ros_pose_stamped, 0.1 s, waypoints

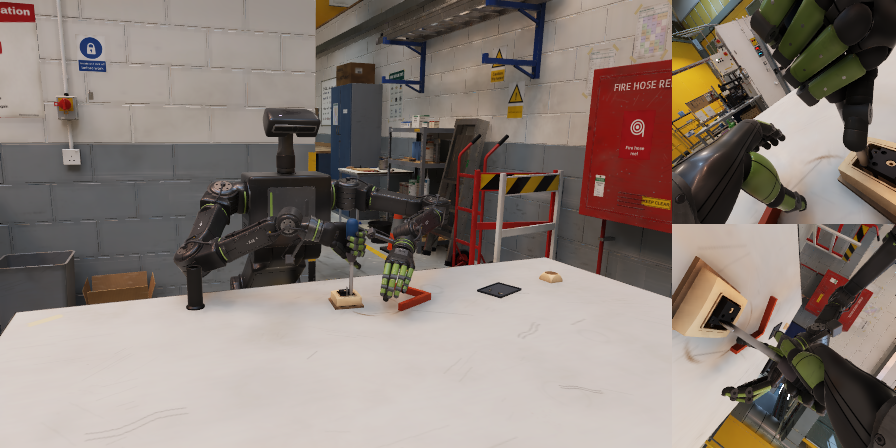R 539 82 145, 81 53 -27, -57 80 -15, 0, tips 67 95 79, 21 35 80, 5 28 68, -12 25 63, -27 39 74. L 575 120 49, 29 -37 -88, -80 41 -44, 85, tips 15 3 125, 21 -97 125, 4 -97 125, -12 -98 122, -28 -97 106. Base. Camera 1664 -425 468, -92 34 -19, 35 94 1
right_pose: {position: {x: 0.5394, y: 0.0815, z: 0.1454}, orientation: {x: -0.287, y: 0.743, z: 0.125, w: 0.591}}
right_gripper: {position: 0.0000}
right_thumb: {thumb_x: 0.0672, thumb_y: 0.0951, thumb_z: 0.0792}
right_index: {index_x: 0.0211, index_y: 0.0347, index_z: 0.0802}
right_middle: {middle_x: 0.0049, middle_y: 0.0275, middle_z: 0.0678}
right_ring: {ring_x: -0.0117, ring_y: 0.0253, ring_z: 0.0632}
right_little: {little_x: -0.0274, little_y: 0.0391, little_z: 0.0737}
left_pose: {position: {x: 0.5750, y: 0.1199, z: 0.0491}, orientation: {x: -0.485, y: 0.840, z: -0.240, w: 0.036}}
left_gripper: {position: 0.0853}
left_thumb: {thumb_x: 0.0145, thumb_y: 0.0031, thumb_z: 0.1246}
left_index: {index_x: 0.0211, index_y: -0.0971, index_z: 0.1252}
left_middle: {middle_x: 0.0040, middle_y: -0.0973, middle_z: 0.1251}
left_ring: {ring_x: -0.0121, ring_y: -0.0978, ring_z: 0.1217}
left_little: {little_x: -0.0276, little_y: -0.0966, little_z: 0.1063}
base: {forward: 0.0000, left: 0.0000, turn_left: 0.000}

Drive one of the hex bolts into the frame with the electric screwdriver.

right_pose: {position: {x: 0.5393, y: 0.0814, z: 0.1302}, orientation: {x: -0.282, y: 0.745, z: 0.125, w: 0.591}}
right_thumb: {thumb_x: 0.0647, thumb_y: 0.0960, thumb_z: 0.0800}
right_index: {index_x: 0.0214, index_y: 0.0340, index_z: 0.0744}
right_middle: {middle_x: 0.0053, middle_y: 0.0287, middle_z: 0.0616}
right_ring: {ring_x: -0.0112, ring_y: 0.0284, ring_z: 0.0591}
right_little: {little_x: -0.0274, little_y: 0.0400, little_z: 0.0715}
left_pose: {position: {x: 0.5756, y: 0.1202, z: 0.0488}, orientation: {x: -0.489, y: 0.840, z: -0.233, w: 0.036}}
left_gripper: {position: 0.0856}
left_thumb: {thumb_x: 0.0146, thumb_y: 0.0033, thumb_z: 0.1246}
left_index: {index_x: 0.0210, index_y: -0.0973, index_z: 0.1252}
left_middle: {middle_x: 0.0041, middle_y: -0.0974, middle_z: 0.1251}
left_ring: {ring_x: -0.0121, ring_y: -0.0980, ring_z: 0.1217}
left_little: {little_x: -0.0276, little_y: -0.0984, little_z: 0.1058}
base: {forward: 0.0000, left: 0.0001, turn_left: 0.000}
